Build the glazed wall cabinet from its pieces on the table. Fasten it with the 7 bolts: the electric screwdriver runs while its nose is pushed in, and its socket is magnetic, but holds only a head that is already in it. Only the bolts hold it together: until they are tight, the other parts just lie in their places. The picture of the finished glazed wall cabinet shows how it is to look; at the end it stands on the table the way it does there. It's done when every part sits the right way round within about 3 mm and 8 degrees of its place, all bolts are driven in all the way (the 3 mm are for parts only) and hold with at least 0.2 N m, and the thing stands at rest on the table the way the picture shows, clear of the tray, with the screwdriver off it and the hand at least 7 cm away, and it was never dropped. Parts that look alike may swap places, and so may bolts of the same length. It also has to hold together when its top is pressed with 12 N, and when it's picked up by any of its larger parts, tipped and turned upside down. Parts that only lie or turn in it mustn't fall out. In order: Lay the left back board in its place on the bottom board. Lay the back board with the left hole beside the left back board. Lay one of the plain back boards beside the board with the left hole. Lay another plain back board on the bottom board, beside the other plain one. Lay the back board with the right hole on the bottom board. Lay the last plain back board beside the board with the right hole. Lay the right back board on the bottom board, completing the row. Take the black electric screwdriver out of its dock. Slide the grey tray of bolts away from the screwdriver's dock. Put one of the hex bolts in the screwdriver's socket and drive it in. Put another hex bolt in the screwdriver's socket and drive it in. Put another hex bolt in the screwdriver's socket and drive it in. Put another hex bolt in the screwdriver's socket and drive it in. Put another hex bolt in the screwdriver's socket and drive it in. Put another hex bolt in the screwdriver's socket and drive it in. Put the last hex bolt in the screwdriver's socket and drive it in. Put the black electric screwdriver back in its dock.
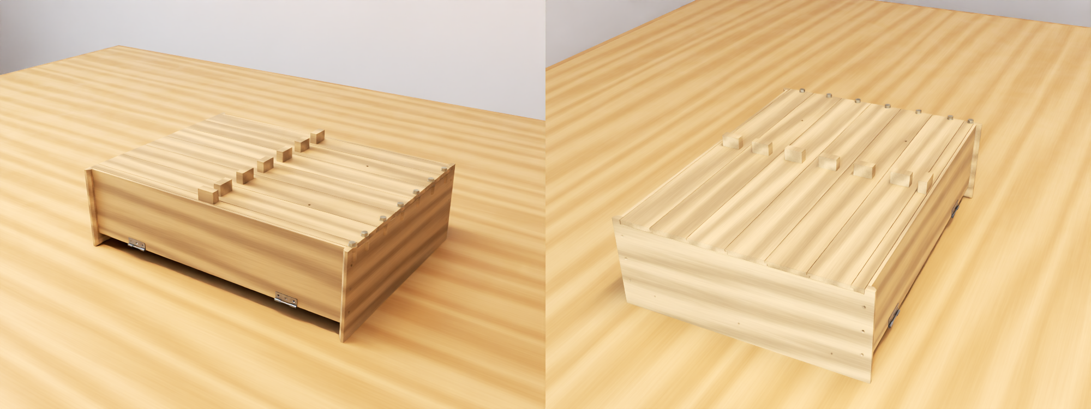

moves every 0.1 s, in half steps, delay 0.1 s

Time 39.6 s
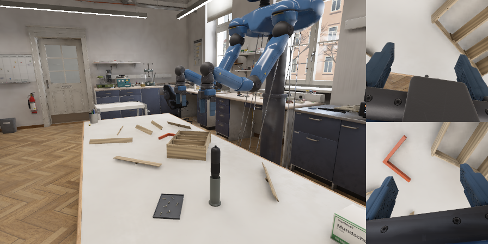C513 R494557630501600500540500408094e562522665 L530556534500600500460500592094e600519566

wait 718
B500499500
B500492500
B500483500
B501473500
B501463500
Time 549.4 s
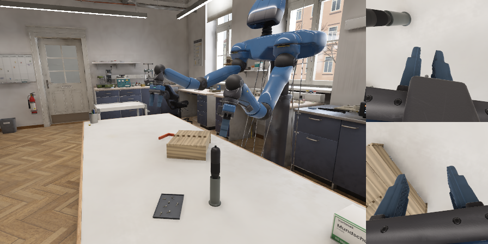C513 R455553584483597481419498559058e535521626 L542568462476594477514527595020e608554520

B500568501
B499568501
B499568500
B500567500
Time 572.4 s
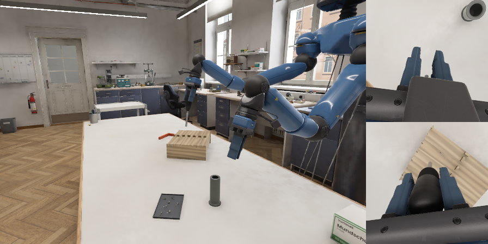C513 R506539560470595490450493586038e593521573 L534569413468594490551526582020e616554447

B518459448
B518456446
B515464457
B508481476
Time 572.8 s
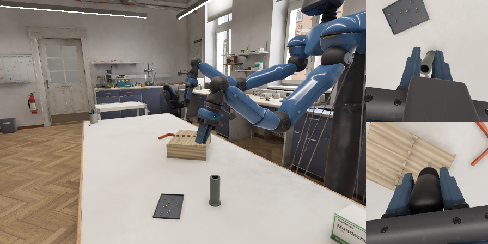C513 R504544614471595491463497593038e594521606 L510568463468594492563528572020e598554477

B503494489
B506497485
B513487474
B519473465
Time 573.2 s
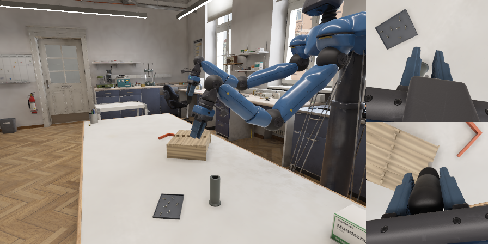C513 R508538620469595496468493594038e596521615 L506568470466594497567526570020e593554487

B523466458
B523465457
B520470463
B513479475
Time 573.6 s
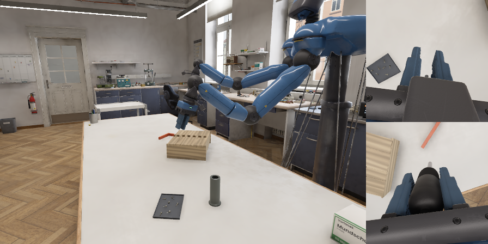C513 R512543666469595497480497598038e599521643 L491568517467594498575528560020e580554515

B506490488
hold
hold
hold
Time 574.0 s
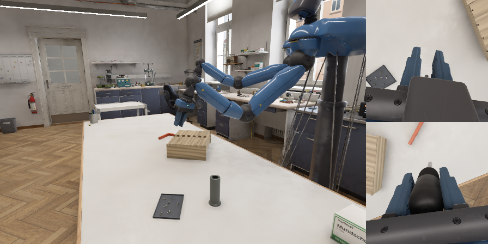C513 R514541668469595499482495598038e601521647 L490568519467594500576527559020e579554520

hold
hold
hold
hold
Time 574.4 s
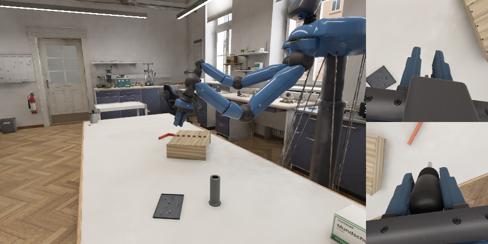C513 R514541670469595499482495598038e601521648 L490568521467594500576527558020e579554520

hold
hold
hold
hold
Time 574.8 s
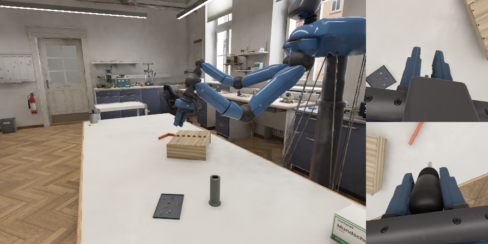C513 R514541669469595499482495598038e601521647 L490568520467594500576527559020e579554520

hold
hold
hold
hold
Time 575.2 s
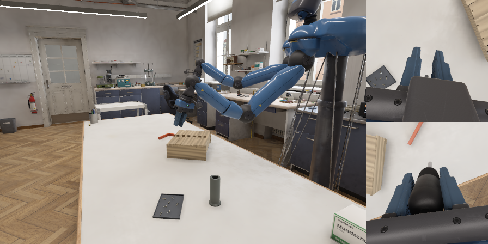C513 R514541669469595499482495598038e601521647 L490568521467594500576527559020e579554520

hold
hold
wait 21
L501502492500496500503
L502508478504488502500
